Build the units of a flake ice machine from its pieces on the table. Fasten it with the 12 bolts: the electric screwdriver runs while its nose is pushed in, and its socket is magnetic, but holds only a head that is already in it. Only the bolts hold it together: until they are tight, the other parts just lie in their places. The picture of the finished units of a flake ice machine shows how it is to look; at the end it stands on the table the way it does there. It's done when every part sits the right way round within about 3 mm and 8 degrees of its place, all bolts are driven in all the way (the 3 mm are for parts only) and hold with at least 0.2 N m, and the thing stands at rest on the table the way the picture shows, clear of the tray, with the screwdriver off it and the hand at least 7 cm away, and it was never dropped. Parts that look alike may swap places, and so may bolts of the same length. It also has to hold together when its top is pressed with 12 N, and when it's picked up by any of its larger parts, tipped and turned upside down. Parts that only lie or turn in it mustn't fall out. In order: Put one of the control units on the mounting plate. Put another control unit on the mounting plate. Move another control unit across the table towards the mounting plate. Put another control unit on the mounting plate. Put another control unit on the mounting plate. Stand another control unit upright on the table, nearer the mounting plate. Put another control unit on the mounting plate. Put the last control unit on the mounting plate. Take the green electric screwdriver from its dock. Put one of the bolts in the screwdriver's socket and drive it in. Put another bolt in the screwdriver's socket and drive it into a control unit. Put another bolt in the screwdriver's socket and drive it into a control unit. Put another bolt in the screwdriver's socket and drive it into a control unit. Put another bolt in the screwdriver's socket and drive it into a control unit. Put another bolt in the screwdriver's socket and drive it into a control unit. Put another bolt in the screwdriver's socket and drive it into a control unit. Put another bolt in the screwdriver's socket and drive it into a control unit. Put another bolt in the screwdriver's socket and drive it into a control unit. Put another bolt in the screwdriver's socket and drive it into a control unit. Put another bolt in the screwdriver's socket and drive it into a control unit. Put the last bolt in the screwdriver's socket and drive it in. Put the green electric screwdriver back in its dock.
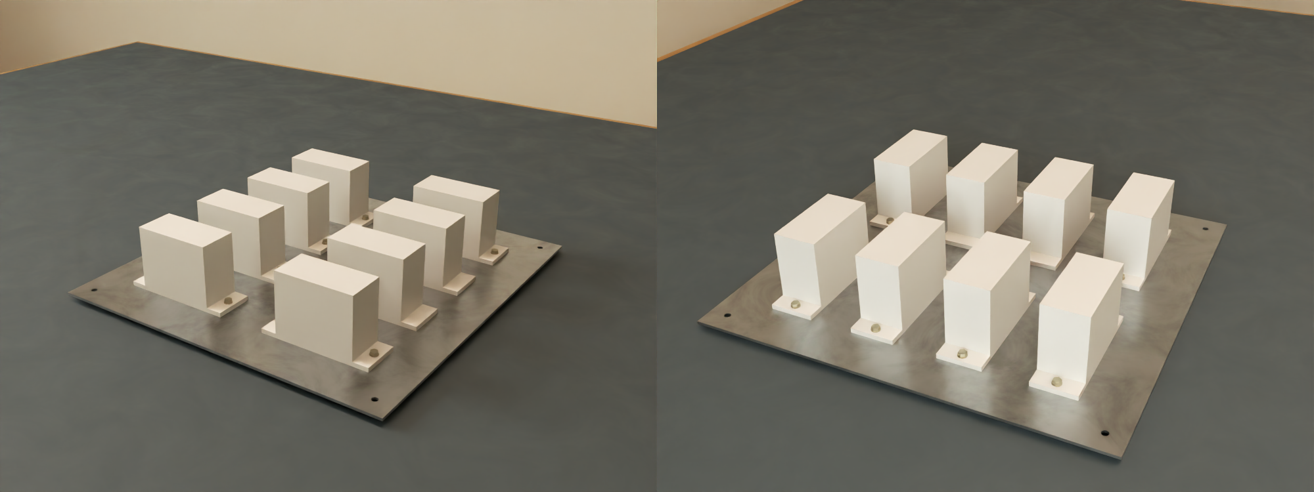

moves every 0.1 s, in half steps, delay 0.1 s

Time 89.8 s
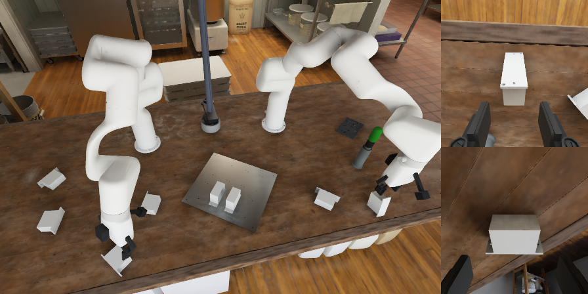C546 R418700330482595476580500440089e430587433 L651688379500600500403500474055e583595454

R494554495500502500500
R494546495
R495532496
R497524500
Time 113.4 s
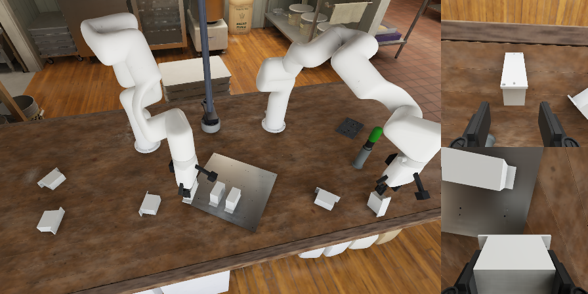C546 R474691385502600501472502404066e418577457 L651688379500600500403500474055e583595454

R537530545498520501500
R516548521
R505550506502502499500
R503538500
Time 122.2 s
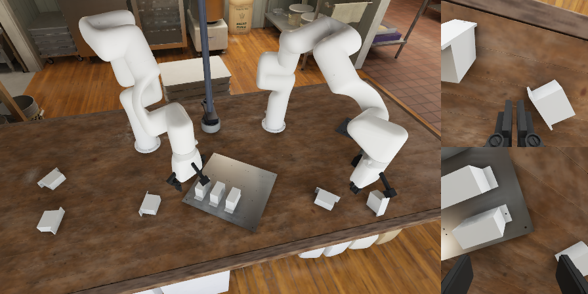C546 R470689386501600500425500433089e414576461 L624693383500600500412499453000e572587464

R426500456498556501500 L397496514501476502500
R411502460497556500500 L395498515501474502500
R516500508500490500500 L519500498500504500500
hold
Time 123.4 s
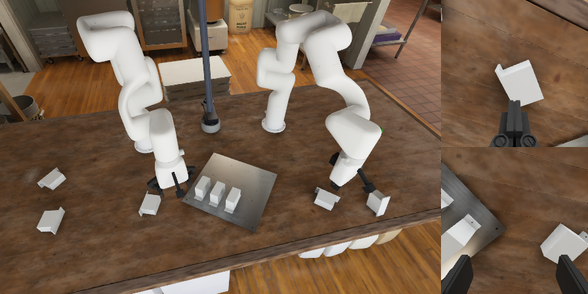C546 R459689379501600499409500458089e414576460 L609692385500600500418500442000e569583471

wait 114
R493500498500504500500 L500494500500500500540
R475500491499514498500 L502474499500500500540
R454502483496528498500 L511456494499502498540
R435504475496540498500 L531450491500508497540
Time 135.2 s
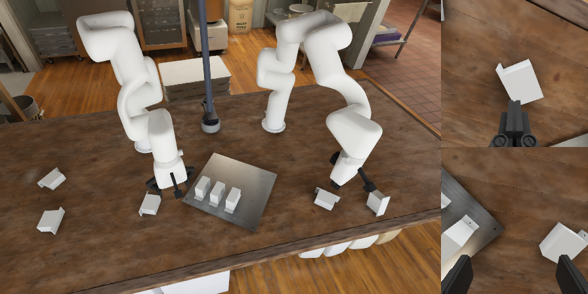C546 R457690378501600499408500462089e413576460 L609690385500600500418500442002e569583472

R422506472494550499500 L553462490502512496540
R414504468494554499500 L577480481504516495535
R417502471493554501500 L589500481505520496500
R405502475491554502500 L595508485503522500500
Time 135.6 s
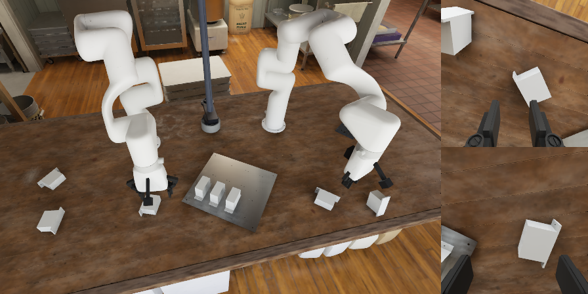C546 R441690372501600494400501496089e411576461 L620682382503600500414503450038e571584470

R398502483490552503500 L599504491500518500500
R394500491485550504500 L593508496500516503500
R396502497485548507500 L582508497498516504500
R393502499486548508500 L571508500497512502500
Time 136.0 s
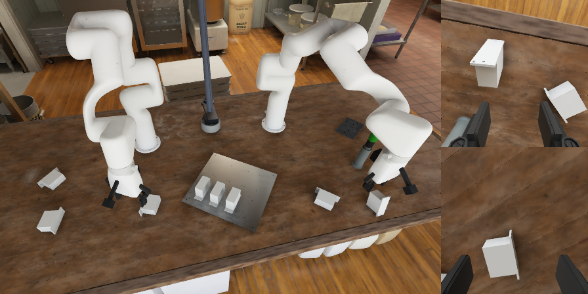C546 R419691368495599487407500536089e408576464 L640683380502600502407503463055e577590460

R394502501487546510500 L552512498497508502500
R391504506487548513500 L529522498498506501500
R394504514484548515500 L514524502
R397504524483548518500 L502514499
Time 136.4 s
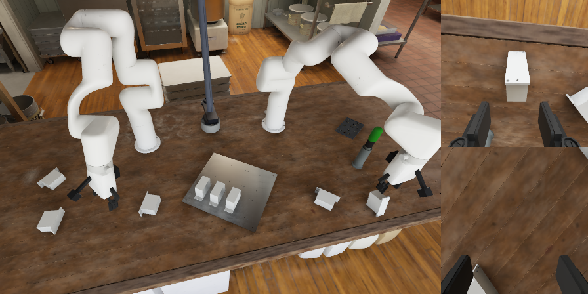C546 R396691368483597481425500567089e408576467 L652686380500600500405501470055e583594455

R402502533486548521500
R401504536488548524500
R403502538490546526500
R401502542491548527500
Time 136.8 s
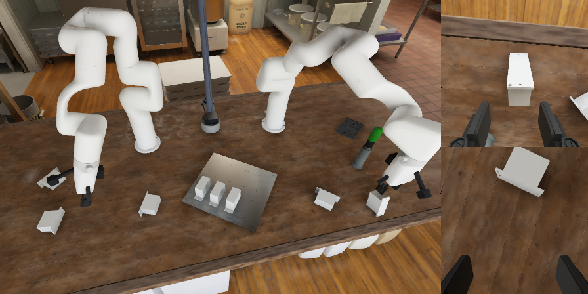C546 R374692375462590481455500589089e409576468 L653688380501600500405501470055e583595455

R406500545492548529500
R420502547496546531500
R431500548499546534500
R437500549503546536500
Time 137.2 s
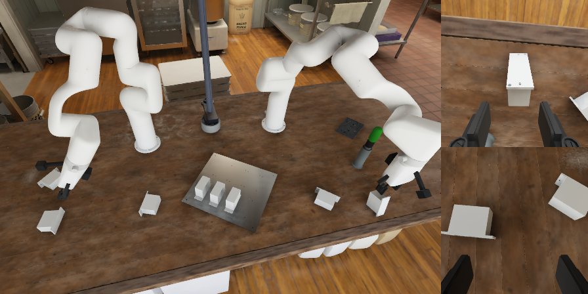C546 R354693385440579493489500599089e408576464 L652688380501600500405501470055e583595455

R442500550504544535500
R446500547507542535500
R450502546509540531500
R461504541511534527500
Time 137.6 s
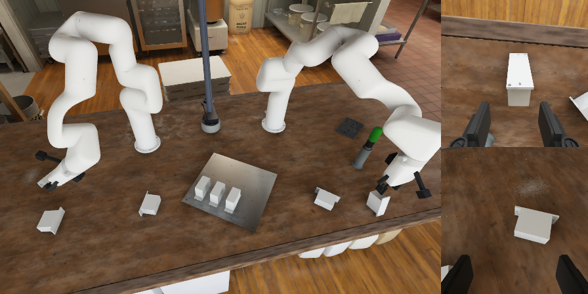C546 R340693396424562518523500597089e406577454 L652688380501600500405501470055e583595455

R470510533510526520500
R483520521507518512500
R491520512503510508500
R498512504
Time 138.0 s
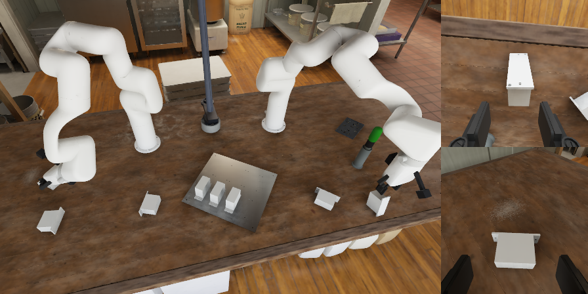C546 R333695403421549537542499591089e402581442 L652688380501600500405501470055e583595455

R498504501501500502500
hold
R500500500
hold
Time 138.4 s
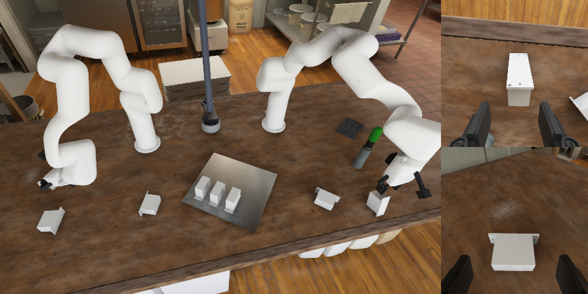C546 R333697404421547539543499590089e401582439 L652688380501600500405501470055e583595455

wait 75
R498502501
R492512503500502500500
R483526508
R477540513
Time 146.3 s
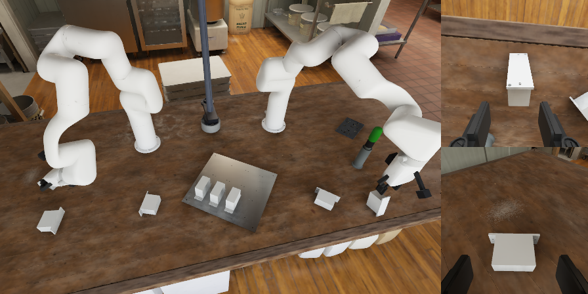C546 R332698404421547539544499590089e401582438 L652688380501600500405501470055e583595455

R474548515498500501500
R474546512498500501500
R476536508
R484528505
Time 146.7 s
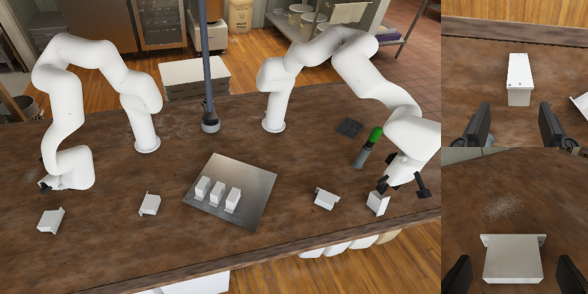C546 R326707407421547540545500589089e397587431 L652688380501600500405501470055e583595455

R489520506
hold
R500502503
hold
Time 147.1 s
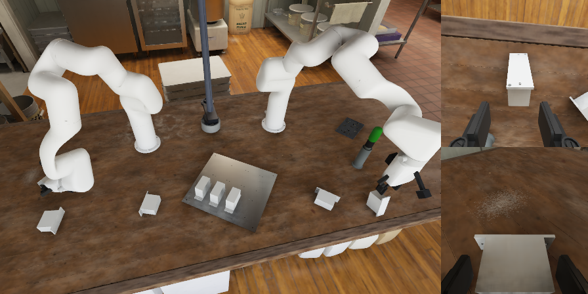C546 R324712408421547540545500590089e395589427 L652688380501600500405501470055e583595455

R500500500500500500460
R499500498500500500460
R500500500500500500460
R501500502500500500460
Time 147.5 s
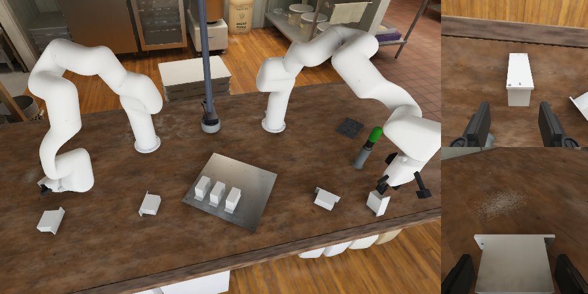C546 R324712408421547539544500590083e395589427 L652688380501600500405501470055e583595455

R500500500500500500460
R500500500500500500460
R500500500500500500490
R500500500500500500490
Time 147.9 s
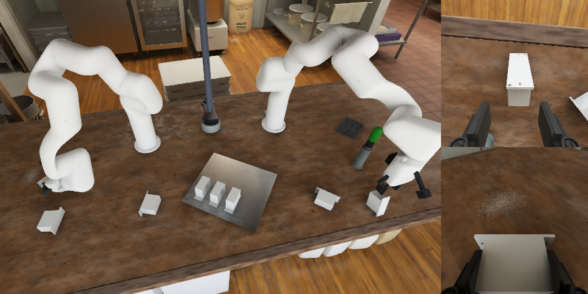C546 R324712408421547539544500590066e395589427 L652688380501600500405501470055e583595455

R500500500500500500490
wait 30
R500484500
R502464499
R522446498505494496500
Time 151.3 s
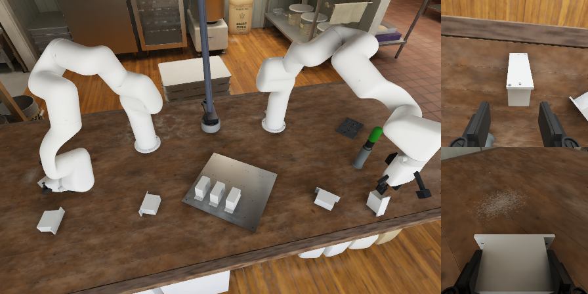C546 R324711408421547539544499590066e395589428 L652688380501600500405501470055e583595455

R552444505514486489500
R579458504521478484500
R592478507524476482500
R606490509527470479500
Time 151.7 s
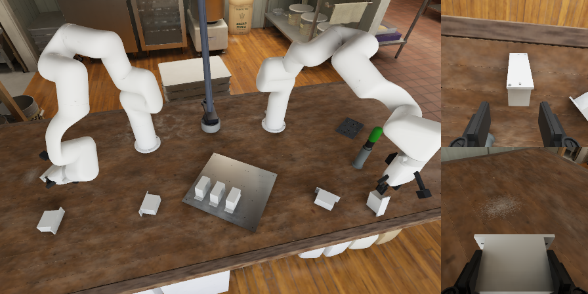C546 R334700409421549536535489593066e402581441 L652688380501600500405501470055e583595455

R607490511527470479500
R604490510528470481500
R606492509530468480500
R604496510530468480500
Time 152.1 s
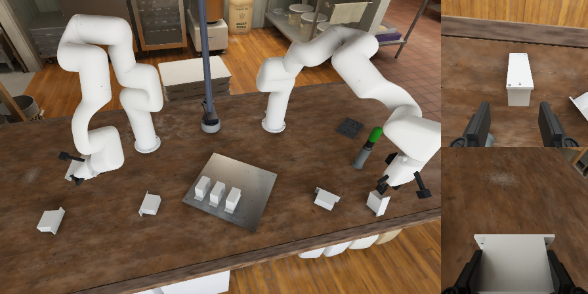C546 R357698411421555527509467594066e409577455 L652688380501600500405501470055e583595455

R601496510528470481500
R601496510528468481500
R597498508528470481500
R593498506528470481500
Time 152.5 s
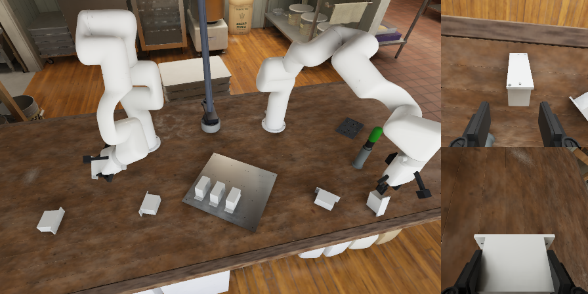C546 R379697413424561520480448583066e413576466 L652688380501600500405501470055e583595455

R587496508527470482500 Le496504495
R585496508525472483500
R581496506525474483500
R582494502525472483500
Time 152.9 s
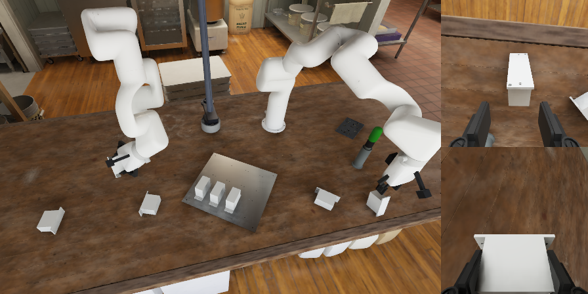C546 R398696415428567516456437564066e413576472 L653688380501600500405501470055e583595454

R581496503523472484500
R578496503522472486500
R575494508522472486500
R572494505522472486500
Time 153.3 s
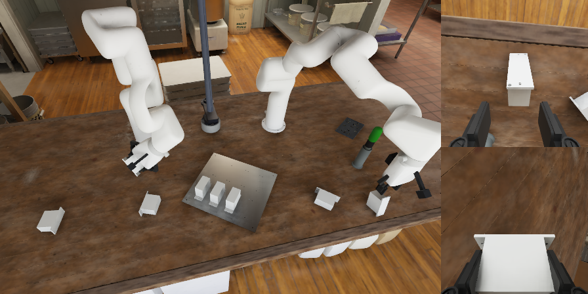C546 R415695417432572513437434541066e413576472 L652688380501600500405501470055e583595454

R575496502525470486500
R575496502525470486500
R575496505522470486500
R576496507522468486500
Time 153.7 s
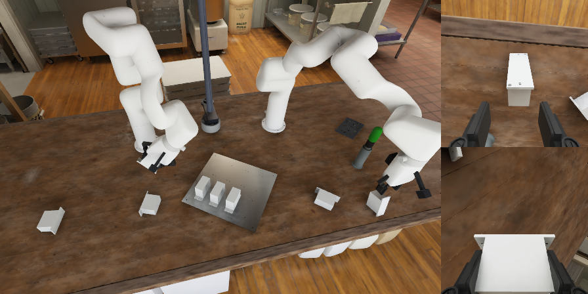C546 R431694418437577511424436514066e414576469 L652688380501600500405501470055e583595454

R578496506525468486500
R581494506526466485500
R582492507526464485500
R587490508526462485500
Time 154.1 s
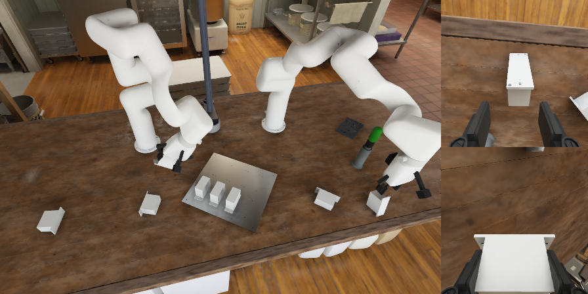C546 R448693419443582510418445483066e417576465 L652688380501600500405501470055e583595454

R587492508528462484500
R591494510531460484500
R593494509529458485500
R593492509531454484500
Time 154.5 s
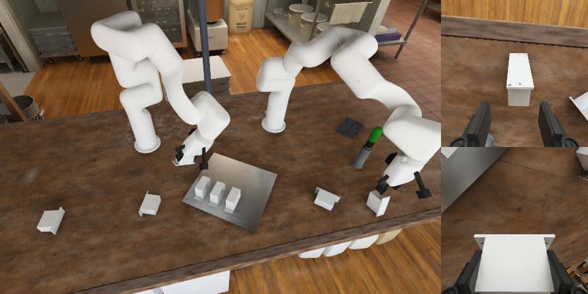C546 R467692422450586512423462449066e423578458 L652688380501600500405501470055e583595454

R594492510529454482500
R596498509531456484500
R591508510532456485500
R568526506524466489500
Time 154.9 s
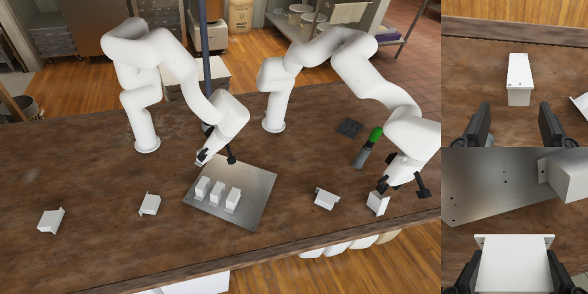C546 R488690424456588516443486419066e431581449 L652688380501600500405501470055e583595454

R540546502514480492500
R516552501508492497500
R504542499502498499500
R502526499
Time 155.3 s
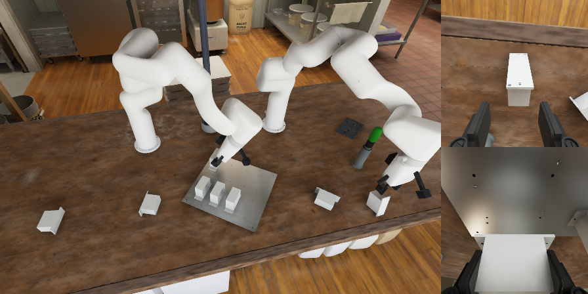C546 R498699425457588520458500409066e439587440 L652688380501600500405501470055e583595454

hold
hold
hold
hold
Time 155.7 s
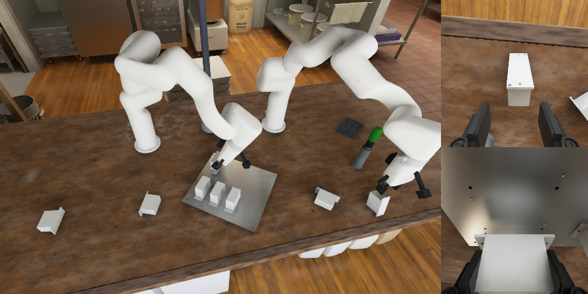C546 R498702425458588519458500409066e440588439 L652688380501600500405501470055e583595454

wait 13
R500500500
R500506500 L497512500
R498514501 L495528496500500503500
R498518504 L492546499
